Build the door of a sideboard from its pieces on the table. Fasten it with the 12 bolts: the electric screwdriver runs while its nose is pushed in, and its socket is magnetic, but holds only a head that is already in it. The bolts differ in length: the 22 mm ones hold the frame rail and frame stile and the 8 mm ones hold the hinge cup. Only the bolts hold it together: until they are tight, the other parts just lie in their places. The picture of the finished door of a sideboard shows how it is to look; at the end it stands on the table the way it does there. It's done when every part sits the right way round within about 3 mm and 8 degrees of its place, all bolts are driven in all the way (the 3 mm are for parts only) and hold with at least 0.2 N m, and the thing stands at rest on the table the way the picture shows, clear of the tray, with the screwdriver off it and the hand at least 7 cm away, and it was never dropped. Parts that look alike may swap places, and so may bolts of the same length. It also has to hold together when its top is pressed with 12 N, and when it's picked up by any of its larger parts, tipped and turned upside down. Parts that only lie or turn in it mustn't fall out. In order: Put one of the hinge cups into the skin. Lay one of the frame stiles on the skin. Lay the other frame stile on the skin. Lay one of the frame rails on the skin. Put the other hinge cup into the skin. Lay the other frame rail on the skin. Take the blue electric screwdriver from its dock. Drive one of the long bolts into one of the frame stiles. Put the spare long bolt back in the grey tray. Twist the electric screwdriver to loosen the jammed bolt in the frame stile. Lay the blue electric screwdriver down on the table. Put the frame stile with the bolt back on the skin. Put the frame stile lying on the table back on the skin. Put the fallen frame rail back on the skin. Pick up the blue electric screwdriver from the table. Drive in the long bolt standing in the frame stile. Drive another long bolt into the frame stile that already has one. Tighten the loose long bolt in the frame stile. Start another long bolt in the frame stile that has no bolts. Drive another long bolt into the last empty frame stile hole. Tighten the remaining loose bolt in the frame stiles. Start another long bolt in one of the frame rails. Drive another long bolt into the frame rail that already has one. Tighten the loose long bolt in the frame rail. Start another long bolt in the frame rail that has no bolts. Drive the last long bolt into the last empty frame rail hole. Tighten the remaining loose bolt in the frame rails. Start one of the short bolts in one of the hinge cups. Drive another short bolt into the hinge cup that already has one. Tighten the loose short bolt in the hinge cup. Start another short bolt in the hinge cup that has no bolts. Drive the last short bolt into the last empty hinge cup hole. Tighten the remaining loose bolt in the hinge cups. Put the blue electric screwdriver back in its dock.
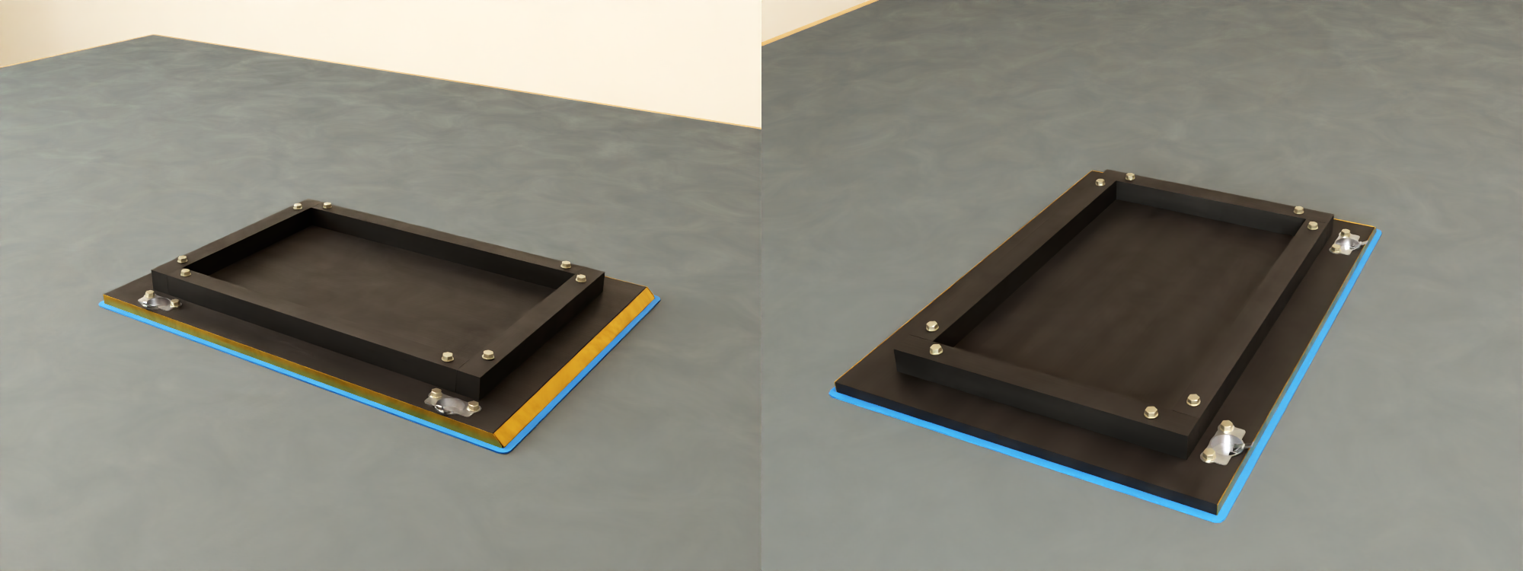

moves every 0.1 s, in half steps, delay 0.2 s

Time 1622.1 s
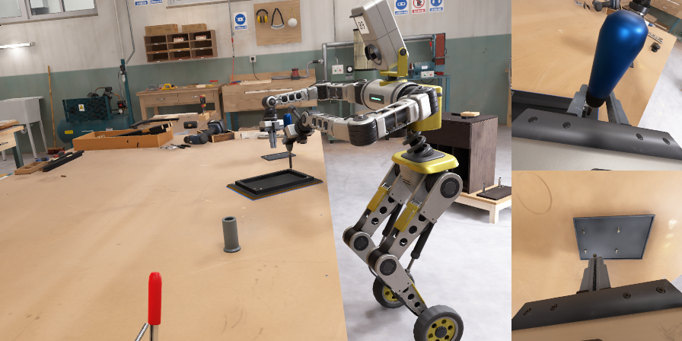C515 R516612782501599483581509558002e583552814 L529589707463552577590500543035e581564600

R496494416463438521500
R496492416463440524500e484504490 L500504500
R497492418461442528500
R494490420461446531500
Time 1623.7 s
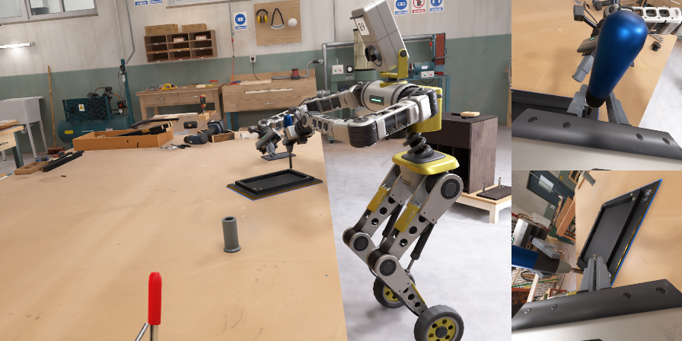C515 R512604712511535407420558512002e567571799 L529590708463552577590500543035e581565601

R495490436463492556500
R497490444465494549500 L502512499
R497492460475496535500
R499496474484498522500 L499512498497500497500
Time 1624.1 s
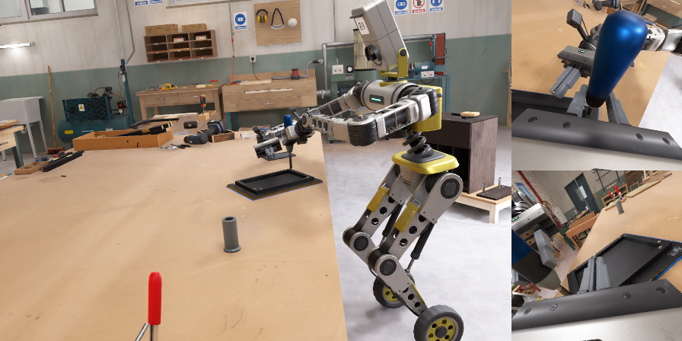C515 R511601697512511401403520490002e564582789 L529591708463552577590500543035e581564601

R498498489494500511500
L500510500
hold
hold
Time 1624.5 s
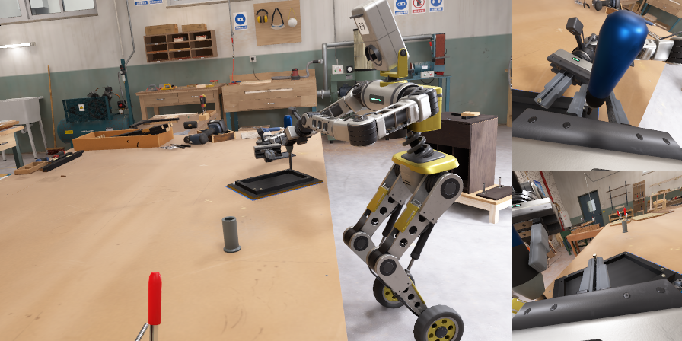C515 R511600691513500401401501487002e564588783 L529591708463552577590500543035e581564601

hold
hold
hold
hold
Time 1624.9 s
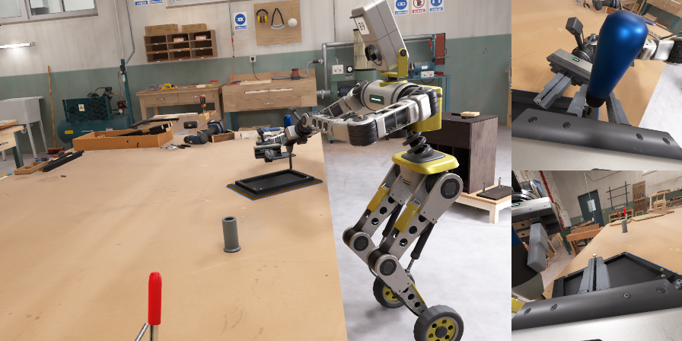C515 R511600691513500401401500487002e564588783 L529591708463552577590500543035e581564601

hold
hold
hold
hold
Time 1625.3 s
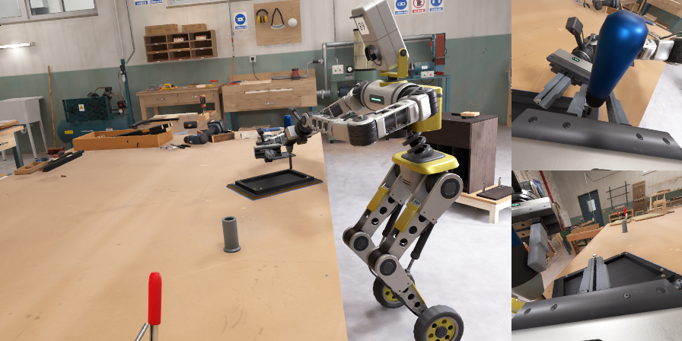C515 R511600691513500401401500487002e564588783 L529591708463552577590500543035e581564601

hold
hold
hold
hold
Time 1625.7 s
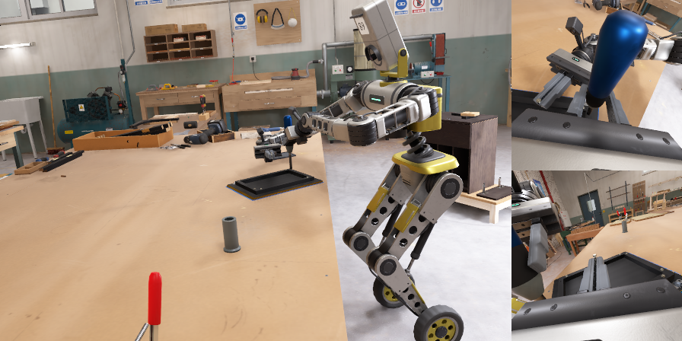C515 R511600691513500401401500487002e564588783 L529591708463552577590500543035e581564601

hold
hold
hold
hold
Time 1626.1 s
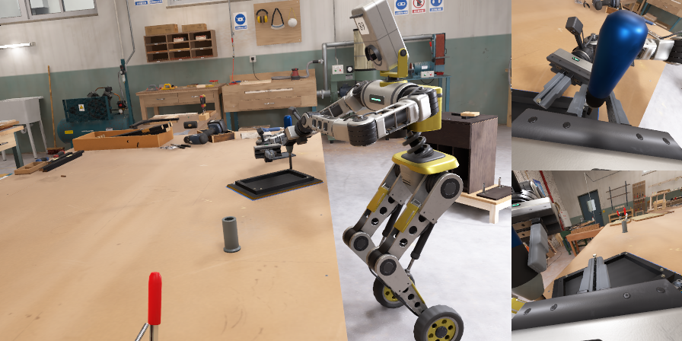C515 R511600691513500401401500487002e564588783 L529591708463552577590500543035e581564601

hold
hold
hold
hold
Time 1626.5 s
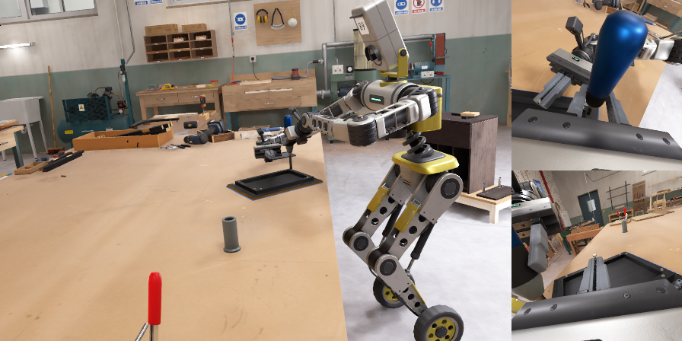C515 R511600691513500401401500487002e564588783 L529591708463552577590500543035e581564601

L500504500
L499498498
L499490498
L499486498
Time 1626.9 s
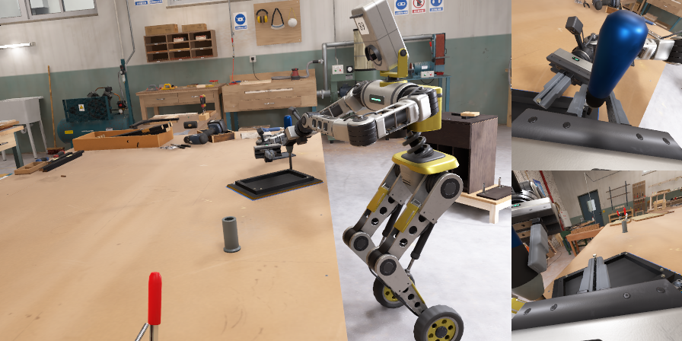C515 R511600691513500401401500487002e564588783 L529591708463552577590500543035e581564601

L500482497
L500480497
hold
hold
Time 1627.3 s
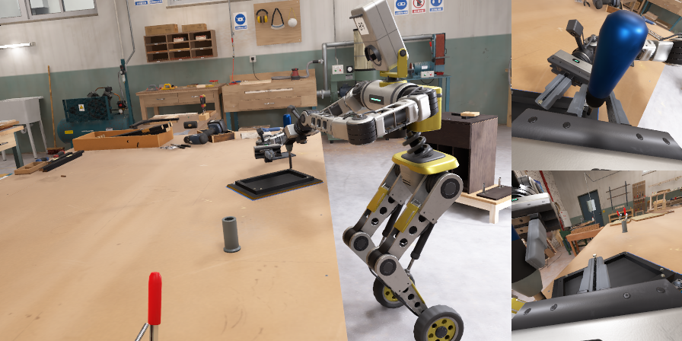C515 R510600691513500401401500487002e564588783 L528590708464553577590499543035e580563601

L501498502
hold
hold
hold
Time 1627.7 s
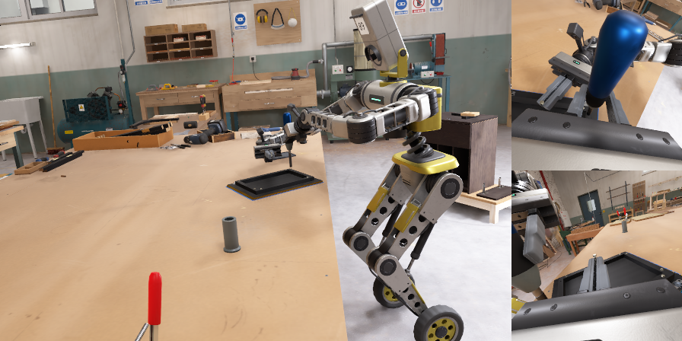C515 R510600691513500401401500487002e564588783 L528588708464553576590500543035e580562601

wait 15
R500500497 L500496500
R501500489 L502488499
R502500477 L500478497500498500500
R504500459 L492462488499490498500
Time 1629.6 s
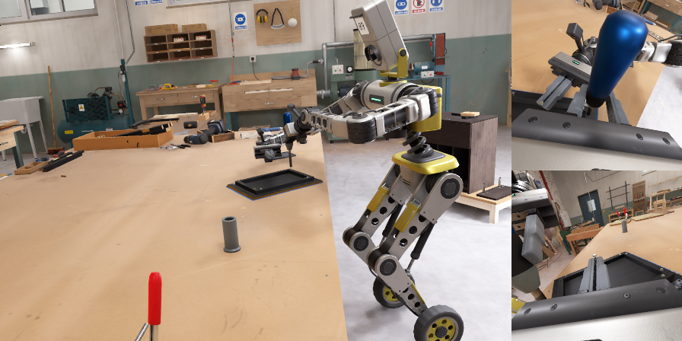C515 R510600690513500401401500487002e564588783 L529588708464553576590500543035e580562601

R507500444 L482448476499480498500
R510500438 L470440457497464500500
R510500444 L463440439496448498500
R506500458 L457440426497436500500
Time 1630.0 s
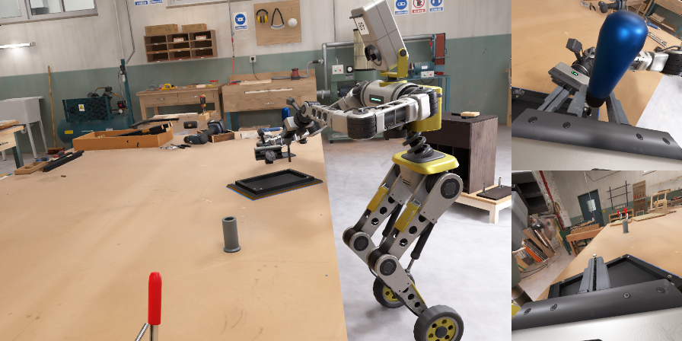C515 R511600684513500401401500487002e562589779 L527582706460554574588499548035e580558600

R503500473 L453440419500432503500
R501500489 L455444417503432503500e502464499
L462450422504438505500
L472470440502452506500
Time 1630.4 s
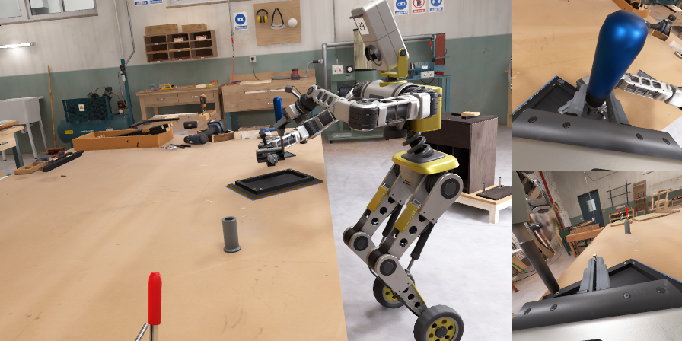C515 R513600674513500401401500487002e560590774 L519570693435556552563500578035e581551598

L482488458502466506500
L492500478500482503500
L498506491498494501500
hold
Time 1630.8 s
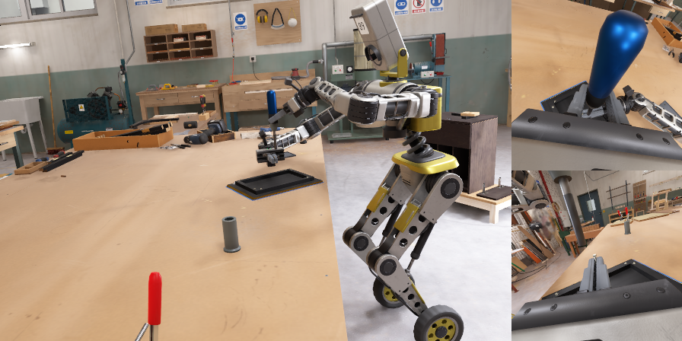C515 R513600673513500401401500487002e560590773 L512562678418552523527499596035e581546599

hold
hold
hold
hold
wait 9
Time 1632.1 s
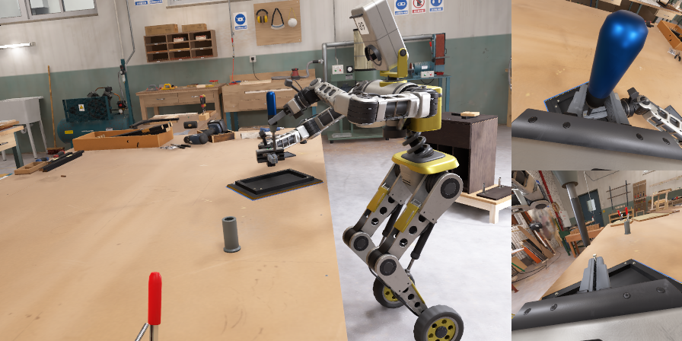C515 R513600673513500401401500487002e560590773 L511563676417552519522500597035e581547599

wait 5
L499502498
L497506497
L496512493
L496516493
L498518494
L499514496
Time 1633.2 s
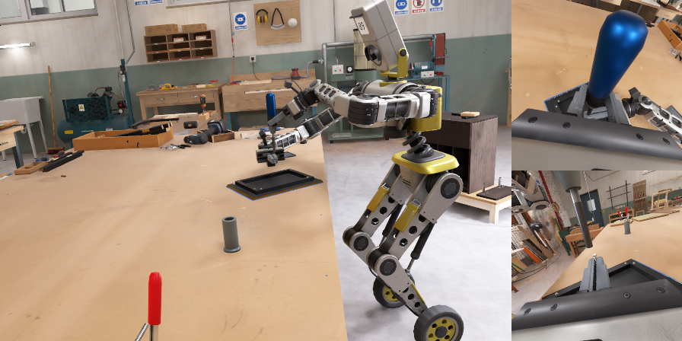C515 R513600673513500401401500487002e560590773 L511564675417552519522500598035e581548598

L500510497
L499510498
L500508500
L500508500
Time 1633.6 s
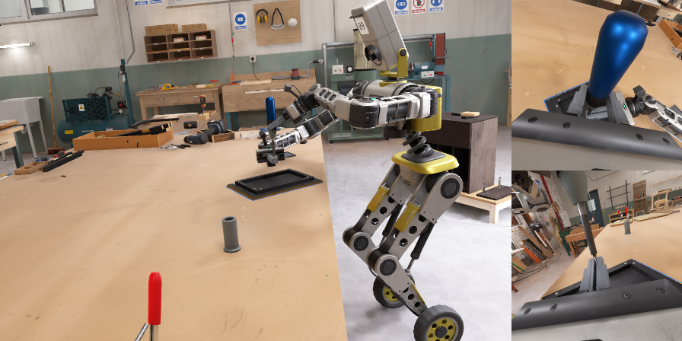C515 R513600673513500401401500487002e560590773 L510568674417552519522500597035e582550598

L502508499
L502508499
L502510499
L502512499
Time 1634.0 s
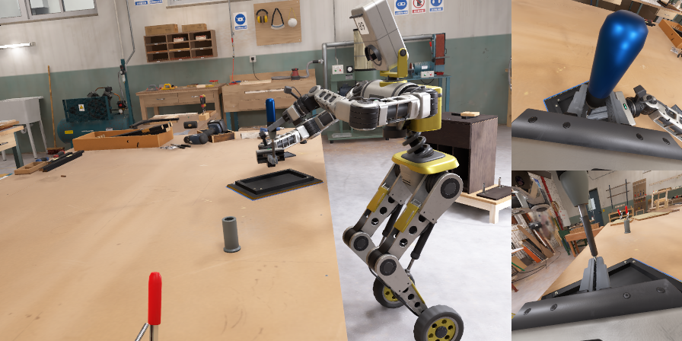C515 R513601673513501401401501487002e560590773 L510569675416551519522500597035e582551597

R500492500497500500507 L502514499500500497500
hold
L500510500
R502494499
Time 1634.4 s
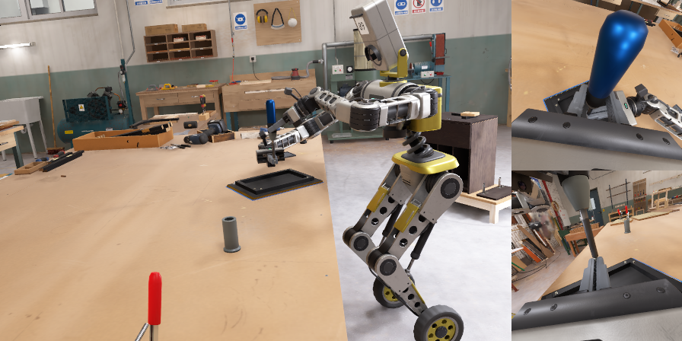C515 R513601673513501401401500487003e560590773 L510570674416551519522500597035e582552597

R502496499498500501507
R502494499498500501507 L500504500499500498500
L501502502
L501500502
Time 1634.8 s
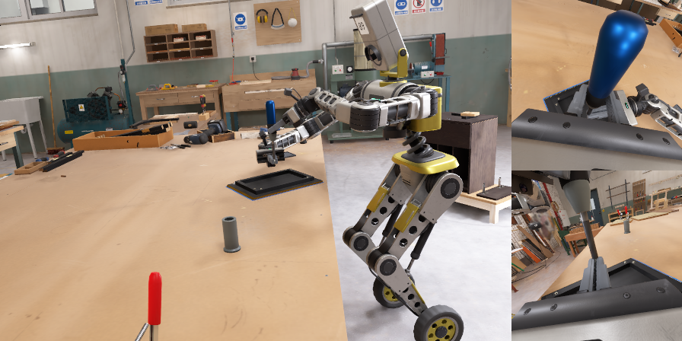C515 R513601673513501401401500487003e560590774 L510571674417552519522500598035e582552597

L501498502
R500496500497498500500
R500498500 L500502500500500500500
R500498500499500498490
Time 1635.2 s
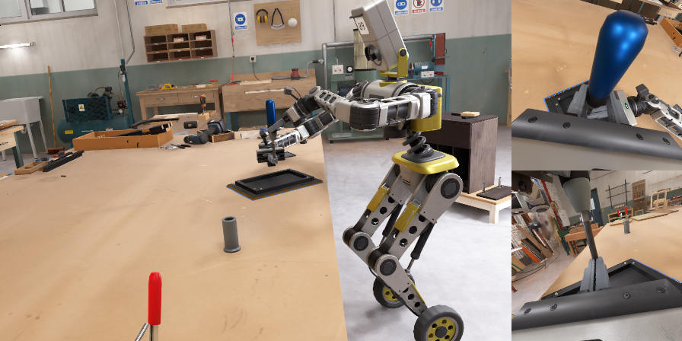C515 R513600673512501401401500488001e560590774 L510570674417552519522500598035e582551597

L501502502500500500500
L501502502
hold
R500498500498500501500
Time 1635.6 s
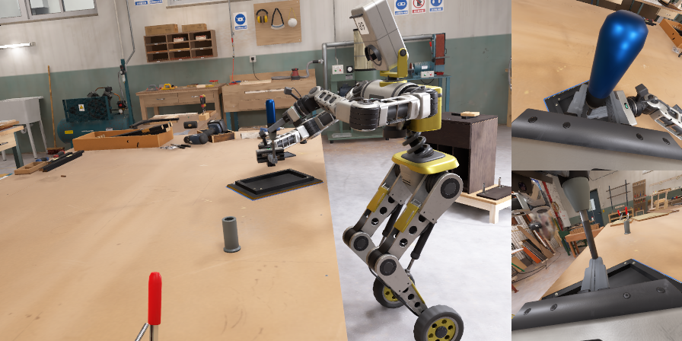C515 R513600673513500401401501487000e560590773 L510570674416552519522500598035e582552597

hold
hold
R502496499500500500507
hold
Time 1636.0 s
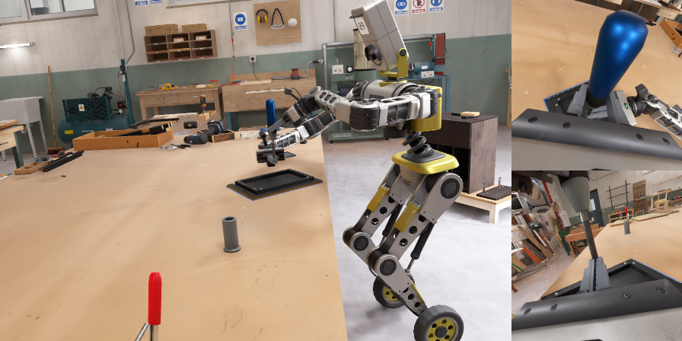C515 R513600673513500401401500487002e560590773 L510570674416552519522500598035e582552597

hold
R500498500
R500498500497500500507
hold
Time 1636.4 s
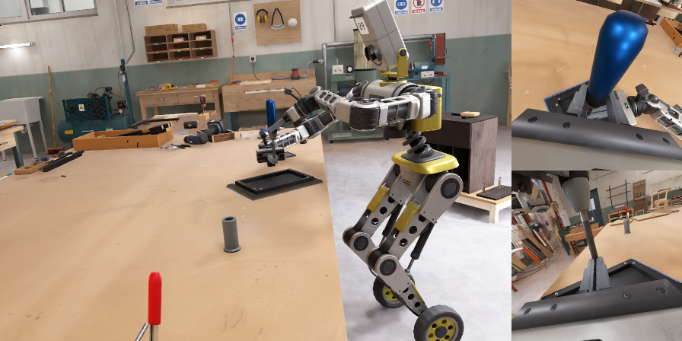C515 R513600673513501401401500487002e560590774 L510570674417552519522500598035e582551597

hold
R500496500500500500500
hold
R500498500500500500514
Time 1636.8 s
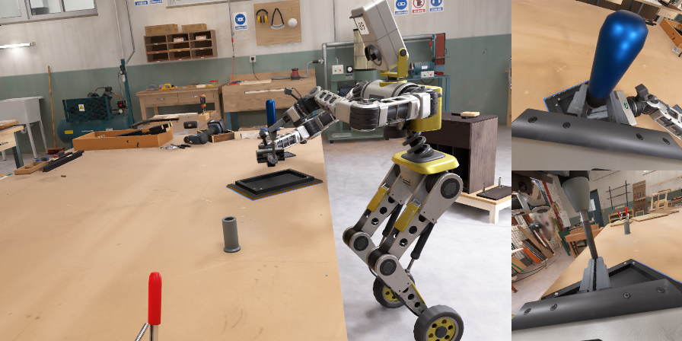C515 R513600673513500401401500487002e560590773 L510570674416552519522500598035e582552597

R500498500500500500512
R501504502500500500500
R501504502 L500490500
L500490500
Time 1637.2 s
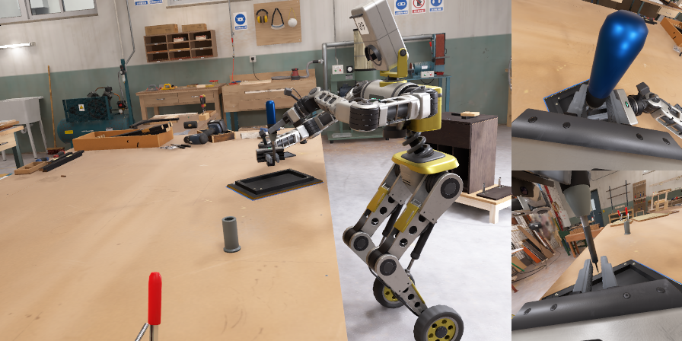C515 R513600673513500401401500487014e560590773 L510571674417552519522500598035e582552597

L502492499e503490497
Re497498503
hold
L500494500
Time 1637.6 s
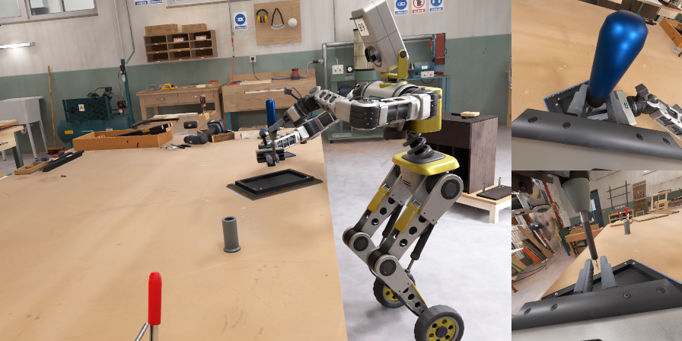C515 R513601673513500401401500487014e560591774 L510570674417552519522500598035e582551597

hold
hold
hold
hold
